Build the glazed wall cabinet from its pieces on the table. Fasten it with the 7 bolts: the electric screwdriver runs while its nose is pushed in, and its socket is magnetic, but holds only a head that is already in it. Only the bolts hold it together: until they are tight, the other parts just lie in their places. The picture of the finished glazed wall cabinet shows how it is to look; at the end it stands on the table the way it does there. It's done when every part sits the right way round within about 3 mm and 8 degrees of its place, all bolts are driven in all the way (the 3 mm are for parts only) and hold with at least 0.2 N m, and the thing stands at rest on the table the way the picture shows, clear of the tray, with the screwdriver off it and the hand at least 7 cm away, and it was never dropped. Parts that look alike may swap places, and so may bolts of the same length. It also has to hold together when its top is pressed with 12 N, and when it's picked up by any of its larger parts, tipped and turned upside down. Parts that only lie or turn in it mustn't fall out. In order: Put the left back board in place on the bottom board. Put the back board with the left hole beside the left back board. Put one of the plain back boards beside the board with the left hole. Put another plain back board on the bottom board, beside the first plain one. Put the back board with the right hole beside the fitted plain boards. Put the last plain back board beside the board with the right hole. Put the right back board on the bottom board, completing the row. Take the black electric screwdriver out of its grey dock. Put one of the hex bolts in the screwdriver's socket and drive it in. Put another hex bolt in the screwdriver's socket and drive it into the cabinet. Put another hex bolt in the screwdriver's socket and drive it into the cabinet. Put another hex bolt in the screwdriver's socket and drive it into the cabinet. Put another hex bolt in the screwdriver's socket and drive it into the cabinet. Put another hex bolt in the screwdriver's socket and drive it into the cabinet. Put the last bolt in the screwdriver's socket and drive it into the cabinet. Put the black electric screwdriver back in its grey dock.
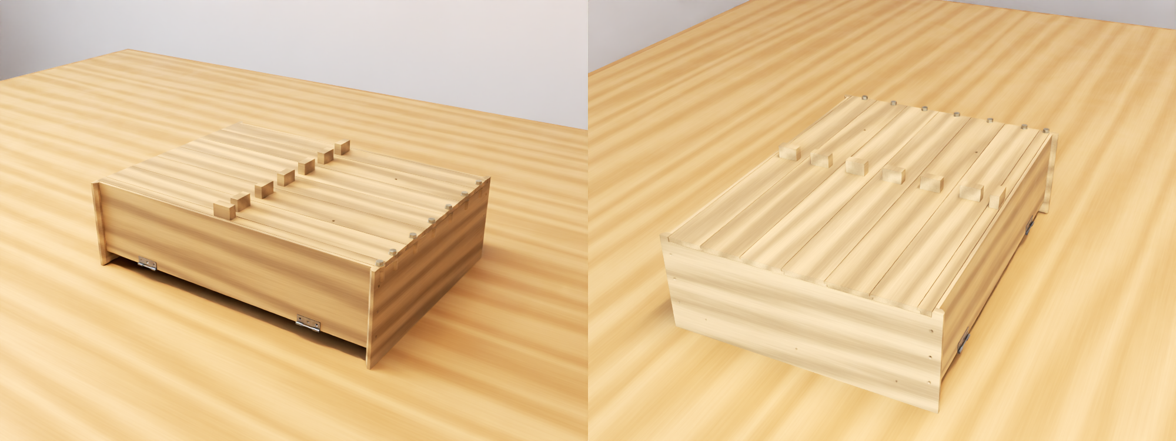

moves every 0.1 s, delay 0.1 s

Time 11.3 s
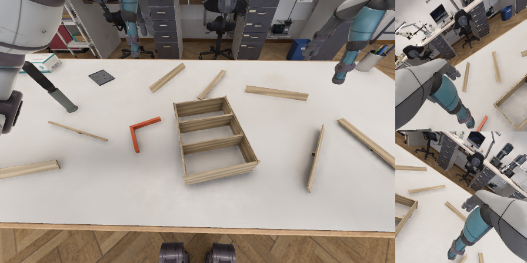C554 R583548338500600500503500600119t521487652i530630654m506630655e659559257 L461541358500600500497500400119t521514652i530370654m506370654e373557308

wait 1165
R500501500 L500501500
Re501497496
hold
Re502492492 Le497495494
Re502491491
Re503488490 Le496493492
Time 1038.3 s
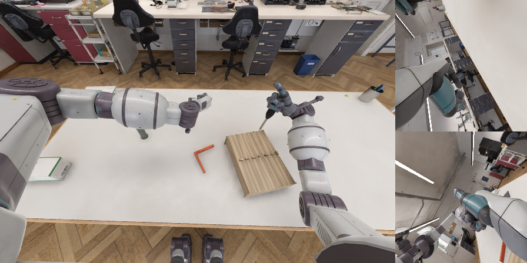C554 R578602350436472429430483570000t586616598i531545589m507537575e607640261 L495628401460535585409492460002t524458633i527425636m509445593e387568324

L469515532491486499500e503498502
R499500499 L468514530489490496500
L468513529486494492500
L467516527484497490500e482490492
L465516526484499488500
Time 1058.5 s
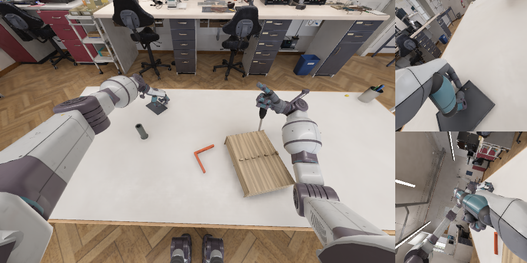C554 R568608364430467436430516569000t586616598i531545589m507537575e605637271 L433680440500600500413500450002t524458633i527425636m509445593e405587326

R489505516491501493500
R495499505
R499493500
R499491499
R500494499
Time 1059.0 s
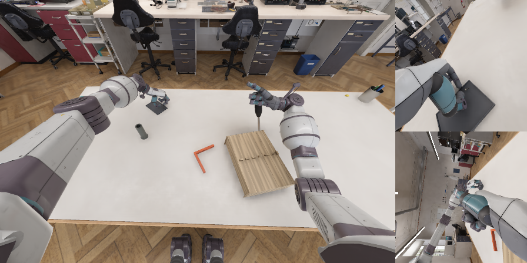C554 R564608370427466440432529567000t586616598i531545589m507537575e605635273 L433680440500600500413500450002t524458633i527425636m509445593e405587326

hold
hold
hold
hold
hold
hold
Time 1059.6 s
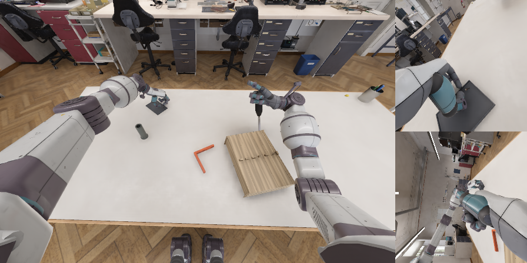C554 R564608370427466441432529567000t586616598i531545589m507537575e605635272 L433680440500600500413500450002t524458633i527425636m509445593e405587326

hold
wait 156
L503501496
L508501491
L508503490500501500500
L504502494
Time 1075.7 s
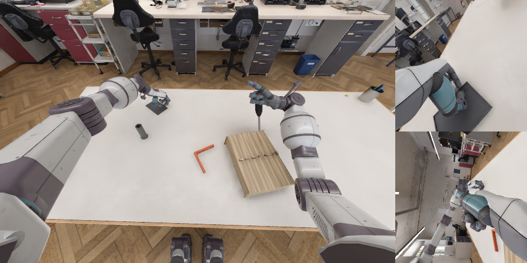C554 R564608370427466441432529567000t586616598i531545589m507537575e605635272 L435681438499600500413499450002t524458633i527425636m509445593e400587324

L500502497
R500499500 L496502498
L494501497
L493501496
L493500496e492497498
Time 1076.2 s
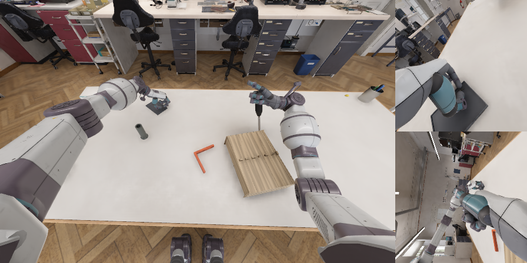C554 R564608370427466441432529567000t586616598i531545589m507537575e605635272 L433682436500600500413500451002t524458633i527425636m509445593e398588323

L493500497
L496499498
hold
L500498500
L499495500
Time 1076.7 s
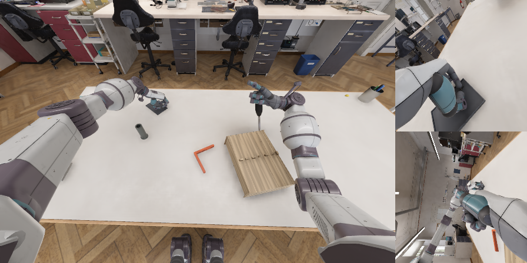C554 R564607370427466441432529567000t586616598i531545589m507537575e605635272 L431681435500600500413500451002t524458633i527425636m509445593e396587322

L499494500500495499500
L499495499500490499500
L499498499499485499500
L499499499499481499500
L498500499500480498500e478489491
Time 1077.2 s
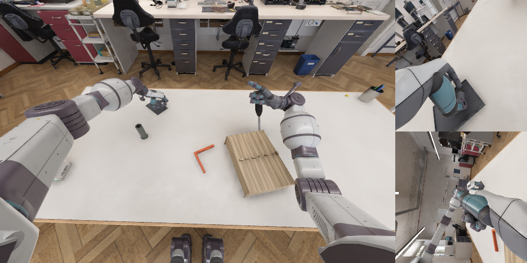C554 R564607370427466441432529567000t586616598i531545589m507537575e606635272 L431680435501600499424500435002t524458633i527425636m509445593e388584319

L498500498500480498500
L498499498500480498500
L499500498499479499500
L498501498499479499500
L498499499500480498500
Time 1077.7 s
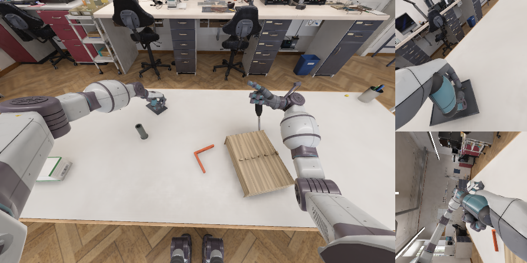C554 R564608370427466441432529567000t586616598i531545589m507537575e605635272 L430680435504600498451500413002t524458633i527425636m509445593e380576318

L498500498500481498500
L498500499499483499500e499478506
L499499500499489499500
L500499500500495500500
hold
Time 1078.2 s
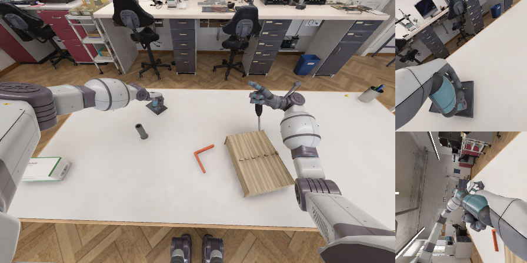C554 R564607370427466441432529567000t586616598i531545589m507537575e605635272 L430680434506600499473501404002t524458633i527425636m509445593e379569319

hold
L499501500
hold
L500500500
hold
hold
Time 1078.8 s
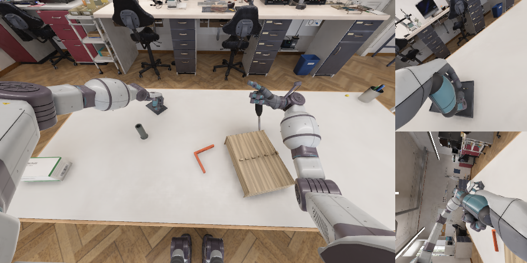C554 R564607370427466441432529567000t586616598i531545589m507537575e605635272 L430680434506600499473501404002t524458633i527425636m509445593e379568319

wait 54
L500500500499497500500
L500500500499493499500
L500500499499488499500e502491503
L499500498499485499500
L500499499499485499500
